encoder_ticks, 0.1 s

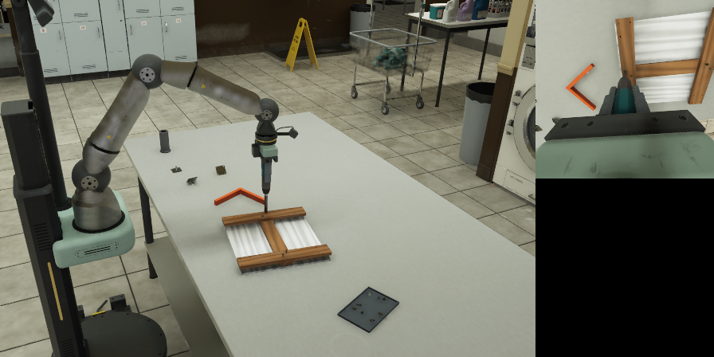R joints 12 27 -8 89 5 64 -12, 561 -165 166, 0 1 -100, -16 -99 -1, 27. Torso joints 404. Base. Camera -36 -1540 919, 36 82 -45, 92 -40 0
2188,2360,1961,3061,2101,2775,1911,27,404,0,0,2048

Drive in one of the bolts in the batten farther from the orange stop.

2188,2362,1960,3067,2098,2765,1913,1,404,0,0,2048
